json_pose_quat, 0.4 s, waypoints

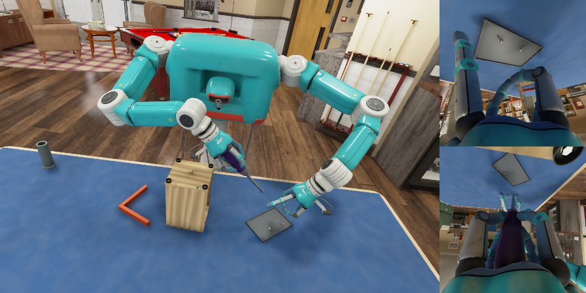R 435 92 238, 2 71 -70, -77 46 45, 25, tips 0 -19 123, 18 0 123, 0 19 122, -19 0 123. L 446 273 84, 0 -52 -85, 92 34 -21, 0, tips 0 5 111, 84 0 118, 0 -6 111, -83 0 119. Base. Camera 1038 39 695, -83 -1 -55, -9 99 11
{"right": {"position": [0.435, 0.092, 0.238], "rotation": [0.172, -0.386, 0.838, 0.345], "gripper": 0.025, "thumb": [0.000, -0.019, 0.123], "index": [0.018, 0.000, 0.123], "middle": [0.000, 0.019, 0.122], "ring": [-0.019, 0.000, 0.123]}, "left": {"position": [0.446, 0.273, 0.084], "rotation": [0.149, 0.529, 0.804, -0.226], "gripper": 0.000, "thumb": [0.000, 0.005, 0.111], "index": [0.084, 0.000, 0.118], "middle": [0.000, -0.006, 0.111], "ring": [-0.083, 0.000, 0.119]}, "base": [0.000, 0.000, 0.000]}

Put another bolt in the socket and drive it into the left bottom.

{"right": {"position": [0.434, 0.091, 0.239], "gripper": 0.010, "thumb": [0.000, 0.000, 0.113], "index": [-0.010, 0.000, 0.106], "middle": [-0.001, -0.008, 0.105], "ring": [0.011, 0.000, 0.105]}, "left": {"position": [0.437, 0.289, 0.108], "rotation": [0.285, 0.685, 0.617, -0.260], "thumb": [0.000, 0.002, 0.109], "index": [0.087, 0.000, 0.116], "middle": [0.000, -0.001, 0.107], "ring": [-0.086, 0.000, 0.116]}}
